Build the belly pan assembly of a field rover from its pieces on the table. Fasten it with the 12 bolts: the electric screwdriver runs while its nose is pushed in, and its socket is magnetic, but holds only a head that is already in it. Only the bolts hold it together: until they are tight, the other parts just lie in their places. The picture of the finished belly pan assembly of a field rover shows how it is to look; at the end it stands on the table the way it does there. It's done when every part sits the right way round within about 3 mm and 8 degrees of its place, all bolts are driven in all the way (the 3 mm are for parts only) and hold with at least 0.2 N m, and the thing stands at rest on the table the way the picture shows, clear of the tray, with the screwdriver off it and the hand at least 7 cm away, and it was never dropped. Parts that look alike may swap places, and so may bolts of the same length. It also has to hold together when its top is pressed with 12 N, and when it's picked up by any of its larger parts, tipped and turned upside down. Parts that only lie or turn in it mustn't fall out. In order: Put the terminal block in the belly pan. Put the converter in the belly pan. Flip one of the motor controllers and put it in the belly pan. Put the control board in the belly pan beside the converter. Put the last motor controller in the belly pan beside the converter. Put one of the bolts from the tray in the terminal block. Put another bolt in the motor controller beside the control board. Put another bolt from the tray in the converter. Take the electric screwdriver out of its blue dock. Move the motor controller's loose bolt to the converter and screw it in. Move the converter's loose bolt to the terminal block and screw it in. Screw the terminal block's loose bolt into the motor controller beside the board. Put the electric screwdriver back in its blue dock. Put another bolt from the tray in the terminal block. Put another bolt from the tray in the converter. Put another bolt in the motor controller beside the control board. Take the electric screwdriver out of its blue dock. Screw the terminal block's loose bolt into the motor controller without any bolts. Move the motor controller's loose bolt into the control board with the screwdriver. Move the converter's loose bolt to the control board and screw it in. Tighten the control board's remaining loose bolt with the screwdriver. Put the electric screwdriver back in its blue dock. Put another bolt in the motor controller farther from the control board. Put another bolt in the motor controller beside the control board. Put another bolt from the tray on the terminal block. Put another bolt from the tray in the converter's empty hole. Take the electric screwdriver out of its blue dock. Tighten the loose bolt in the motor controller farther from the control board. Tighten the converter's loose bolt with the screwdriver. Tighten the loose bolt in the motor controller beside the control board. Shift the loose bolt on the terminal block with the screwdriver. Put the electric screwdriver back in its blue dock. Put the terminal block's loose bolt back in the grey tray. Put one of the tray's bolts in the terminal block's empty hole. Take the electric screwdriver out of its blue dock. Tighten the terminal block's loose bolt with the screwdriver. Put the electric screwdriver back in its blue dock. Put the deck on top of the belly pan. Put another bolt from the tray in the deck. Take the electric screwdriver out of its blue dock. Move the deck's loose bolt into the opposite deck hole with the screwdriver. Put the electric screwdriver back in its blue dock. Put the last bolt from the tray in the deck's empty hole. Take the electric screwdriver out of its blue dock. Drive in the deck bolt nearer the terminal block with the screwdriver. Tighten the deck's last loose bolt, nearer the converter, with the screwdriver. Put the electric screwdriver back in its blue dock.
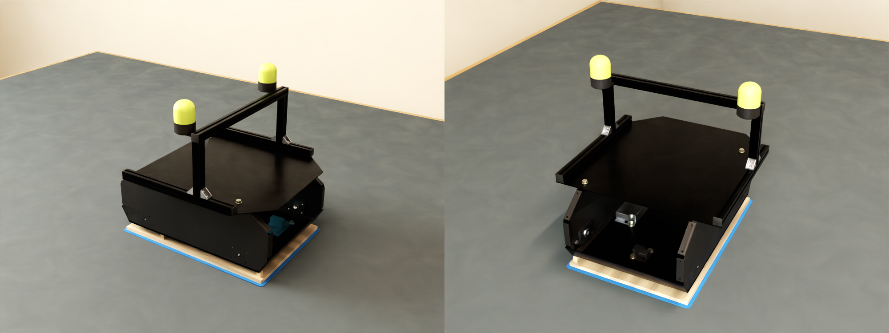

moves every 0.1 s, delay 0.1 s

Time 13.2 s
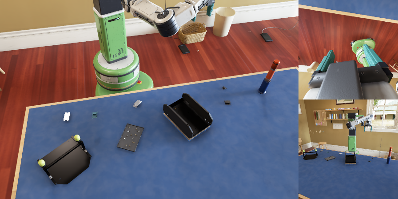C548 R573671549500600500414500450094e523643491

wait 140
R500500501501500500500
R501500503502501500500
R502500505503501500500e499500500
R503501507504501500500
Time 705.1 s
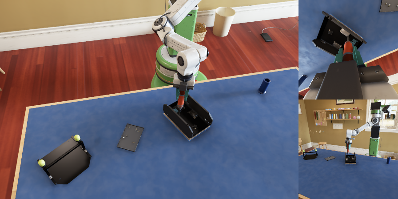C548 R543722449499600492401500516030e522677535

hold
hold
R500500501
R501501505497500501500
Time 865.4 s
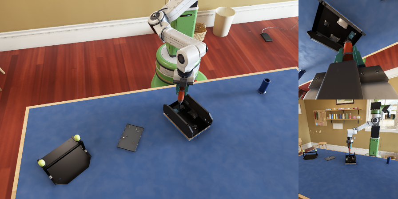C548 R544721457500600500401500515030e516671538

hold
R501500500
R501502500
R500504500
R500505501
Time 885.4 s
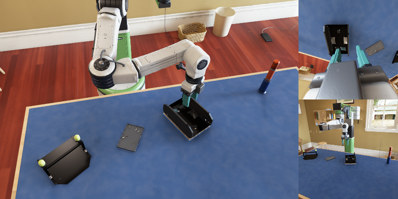C548 R543700422501600499432500427050e455646408

B516455499
B514460500
B512466500
B510471500
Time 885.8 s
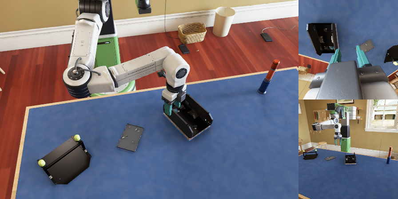C548 R527700413501600499432500427050e442646400

B509476500
B507481499
B504487500
B502494500
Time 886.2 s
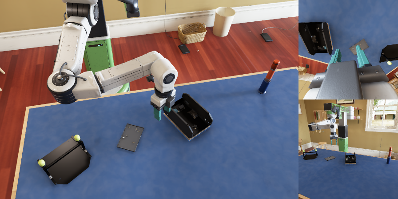C548 R517700406501600499431500427050e431646394

hold
hold
hold
hold
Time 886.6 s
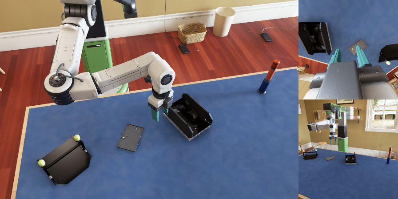C548 R515700406501600499431500427050e430646393

hold
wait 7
R500504500
R500511500e500512500
R500519500
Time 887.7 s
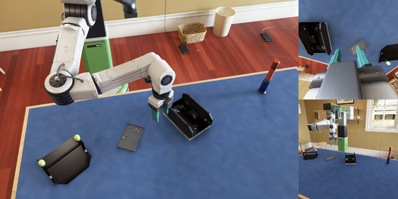C548 R516701406501600499431500427050e430646393

R500523500e500525499
R500523500e500525499
R500521501e500523498
R500511500
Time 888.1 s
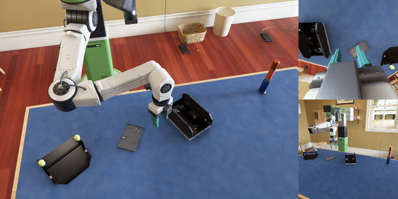C548 R516711406501600499431500427050e430656394

hold
hold
hold
hold
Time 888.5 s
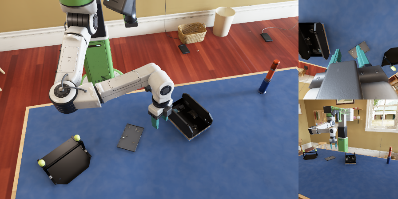C548 R516713406501600499431500427050e430658394

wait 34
R499500501500499501460
R491506501499495506500
R482513501498490511500
R475520500498485517500
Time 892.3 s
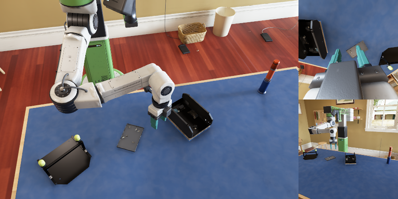C548 R513715406495600498435495424045e431658394

R471525500498481521500e517484497
R470526500499481523500e523477496
R470525500501481523500e527477498
R470525500503482523500e530483501
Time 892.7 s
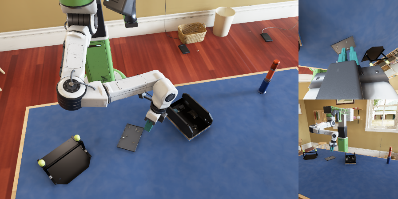C548 R499727406463592490467477409010e440650393

R470525500504482524500
R471525501505483524500e532502505
R472525502507484524500e535501507
R472524500508486524500
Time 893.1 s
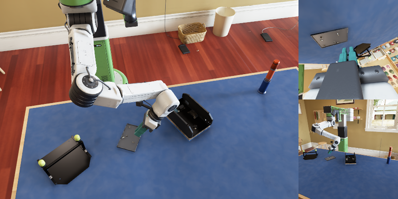C548 R487738406436575484499478402010e454649395

R472524500509487524500
R473526502509488524500
R476527504509490522500
R483526506507493515500e517527513
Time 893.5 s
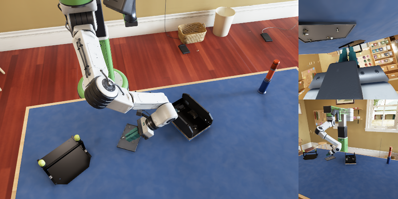C548 R476747406419554480520493402010e461657398

R490523506503496507500
R496514505501499502500
hold
R500500500500500500500
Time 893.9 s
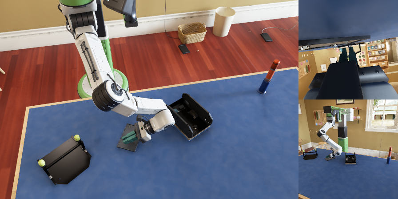C548 R472756408414547479524500403010e466666403

R500500500
hold
hold
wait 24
R499500506500501500500
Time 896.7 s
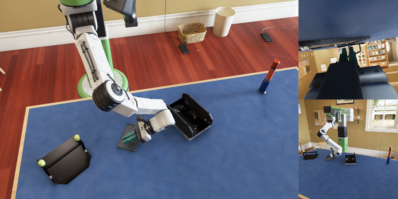C548 R473756408414546479524500403010e466666403

R497500512500502500500
R496500516500503500500
R496500517500503500500
R497501515
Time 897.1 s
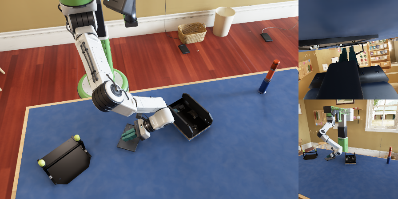C548 R471756413414547481521500402010e465667403

R498502510
R499503505
R499504502
R500504501
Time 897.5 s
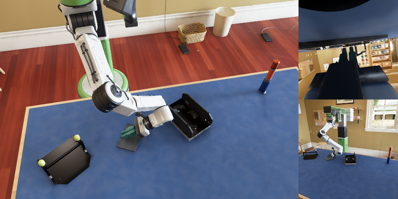C548 R471757417413546482521500402010e465669403

R500504500e503500501
R500503500
R500502500
hold
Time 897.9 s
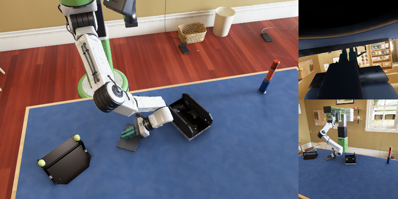C548 R471758417413546482521500402010e466670404

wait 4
R500500501500500500490
hold
hold
hold
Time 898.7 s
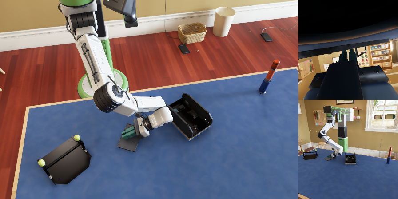C548 R471759417413546482521500402006e466670404

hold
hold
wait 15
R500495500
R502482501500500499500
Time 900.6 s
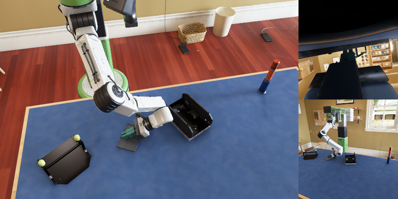C548 R471758417413546482521500402005e466669404

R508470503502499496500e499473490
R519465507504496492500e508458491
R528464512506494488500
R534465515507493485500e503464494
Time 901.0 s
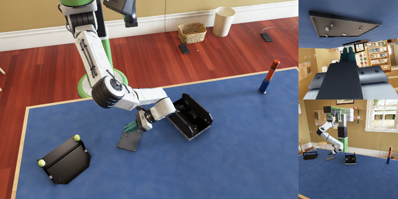C548 R476746419419555480525502403005e467659401

R536469516508492484500
R539475518508491483500
R541481519507489482500
R544486520506488481500e506489501
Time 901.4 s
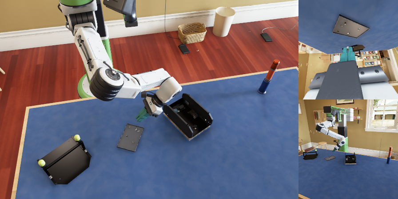C548 R492734427437575478538505408005e467647399

R546491521506487481500
R547497521505487481500
R547500521504486480500e509502505
R547502522503485480500e507511505
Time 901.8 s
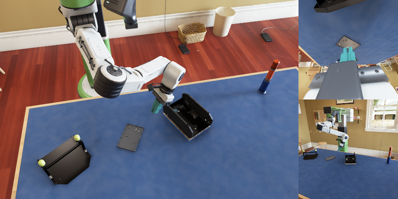C548 R514731437469592475558497419005e471644400

R548502521502485480500
R547503521501485480500
R546500520499485480500
R545500521498485480500
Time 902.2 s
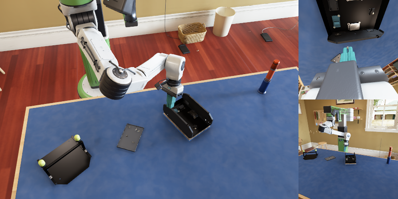C548 R535731446503596473572480433005e475650403

R545504521497485481500e514511509
R542516518497487484500
R534530513497491488500
R521541508499495493500e508530513
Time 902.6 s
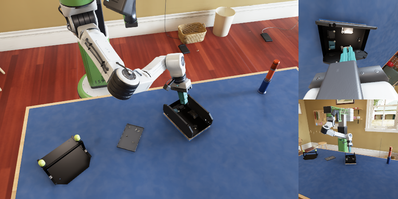C548 R552738454529592473576461448005e482657408

R510545504
R504538502500500499500
R501526501
R499512501
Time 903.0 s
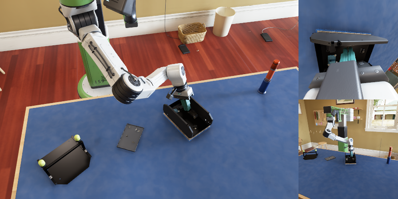C548 R555752455532591473575458449005e483666412

R499504500
hold
hold
hold
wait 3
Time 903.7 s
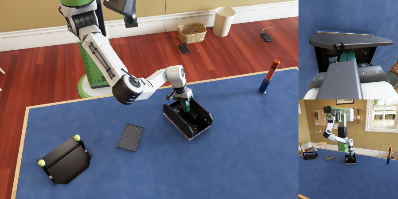C548 R555754455532591473575458449005e483668413

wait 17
R501502500
R501504500
R501505501
R500505501e502500501
R500504500
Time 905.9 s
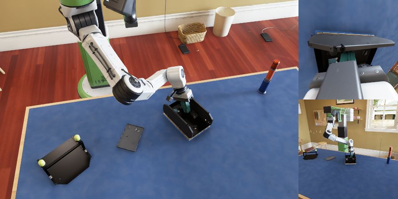C548 R555755455532591473575458449005e483669413

hold
hold
R499500500
hold
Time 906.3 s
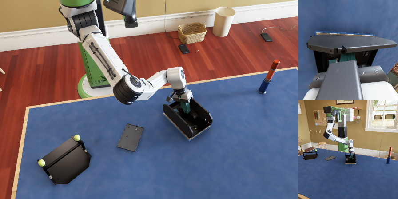C548 R556756455532591473575458449005e484669414

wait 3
R500500500
R500501500
R500502501
hold
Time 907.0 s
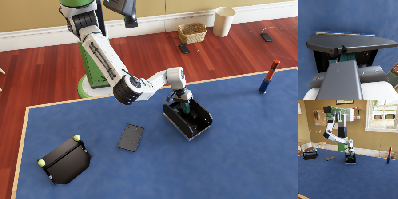C548 R555757455532591473575458449005e484669414

hold
R500500500
hold
hold
R500500500
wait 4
R500500500500500500514
R500500500500500500505
hold
hold
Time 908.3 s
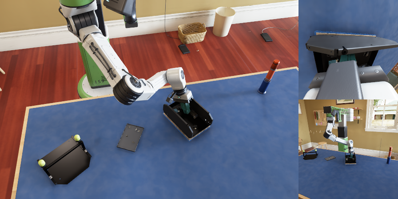C548 R556757455532591473575458449005e484670414

hold
hold
hold
R500499500
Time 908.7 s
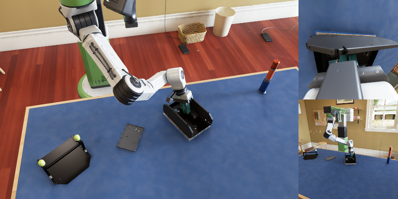C548 R555757455532591473575458449009e483670414

R500498500
R500497500
R500496500
R500497500
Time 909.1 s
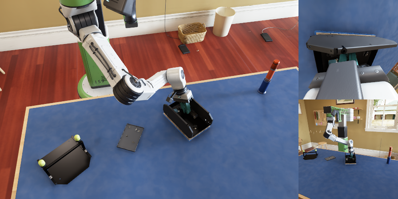C548 R556756455532591473575458449009e483669414

hold
hold
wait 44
R499494500
R498482499
